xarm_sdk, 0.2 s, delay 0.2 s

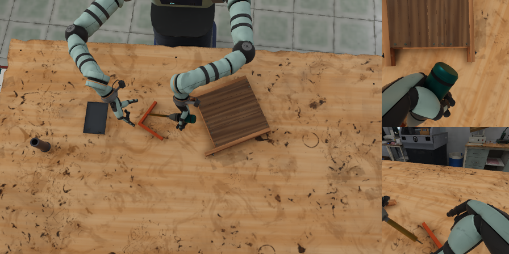R 694 -159 168, -14 65 -74, 97 -8 -25, 61, tips 13 -11 103, 13 89 104, 5 36 62. L 743 27 150, 89 -25 -37, 30 -27 91, 0, tips 13 -45 98, 19 -39 102, 4 -30 97. Base. Camera 1075 80 1466, -25 -1 -97, -5 100 1
right.set_servo_cartesian([694.4, -159.2, 168.4, -161.4, -38.3, 73.6])
right.set_gripper_position(641)
right.move_thumb(12.9, -10.8, 102.9)
right.move_index(12.9, 88.7, 103.9)
right.move_middle(5.2, 36.5, 62.0)
left.set_servo_cartesian([743.4, 26.6, 150.4, 112.1, -9.7, 70.2])
left.set_gripper_position(0)
left.move_thumb(12.6, -45.3, 98.3)
left.move_index(19.2, -39.2, 101.6)
left.move_middle(4.2, -30.3, 97.2)
base.move(0.0, 0.0, 0.0)

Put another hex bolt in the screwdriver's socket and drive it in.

right.set_servo_cartesian([696.0, -165.3, 165.4, -162.3, -37.6, 75.2])
right.set_gripper_position(448)
right.move_thumb(12.9, 5.2, 103.9)
right.move_index(12.9, 78.7, 105.0)
right.move_middle(5.2, 36.5, 62.1)
left.set_servo_cartesian([745.4, 33.4, 151.9, 111.2, -10.1, 69.4])
left.move_thumb(17.1, -55.1, 94.2)
left.move_index(16.2, -29.2, 96.6)
left.move_middle(3.6, -28.0, 95.9)
base.move(-0.1, 0.1, 0.0)
